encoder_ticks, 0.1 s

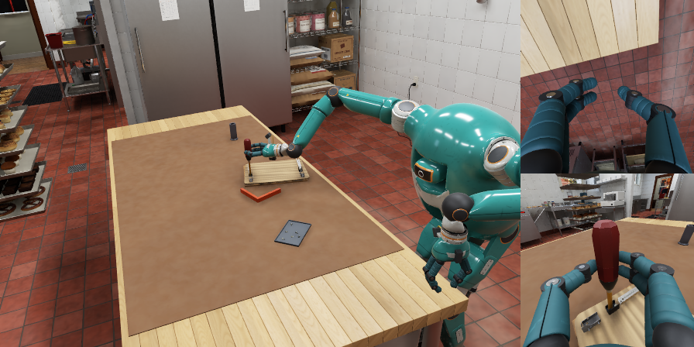R joints 98 89 -114 90 0 -64 -135, 610 -660 909, 67 -73 -14, -73 -68 0, 24, tips 0 -21 145, 12 21 146, -12 21 146. L joints 69 105 -48 117 -79 80 -161, 410 399 893, 0 0 -100, -96 27 0, 29, tips 0 24 145, 12 -22 146, -12 -23 146. Torso joints 405. Base. Camera 1092 1040 1669, -26 -85 -45, -94 33 -7
3166,3063,755,3070,2049,1316,507,24,0,-21,145,12,21,146,-12,21,146,2833,3238,1504,3385,1144,2960,220,29,0,24,145,12,-22,146,-12,-23,146,405,0,0,2048

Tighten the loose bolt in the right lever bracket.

3168,3069,756,3073,2043,1323,506,9,0,2,136,12,2,139,-12,2,139,2833,3239,1504,3384,1146,2960,218,29,0,24,145,12,-23,146,-12,-23,146,405,0,0,2048
